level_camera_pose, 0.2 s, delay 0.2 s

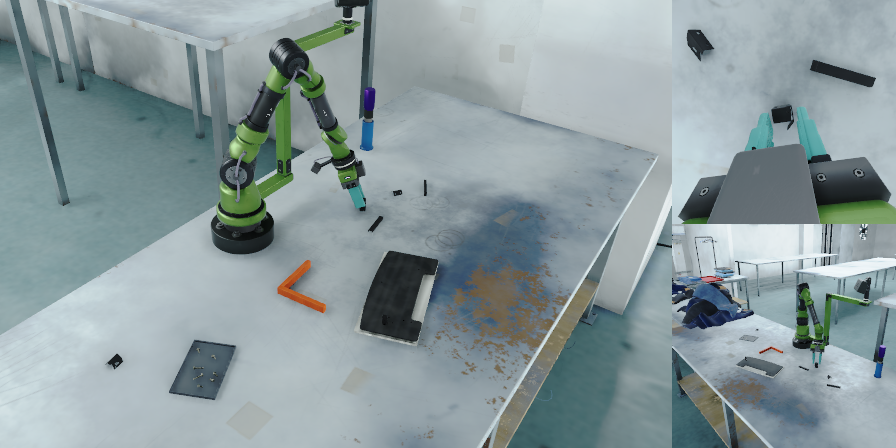R 95 970 1547, 36 93 0, -1 1 -100, 32. Camera 1005, 2 56 83, 100 -3 0
R524742637536593500499501400032

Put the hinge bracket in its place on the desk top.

R524742637536593500499500400000
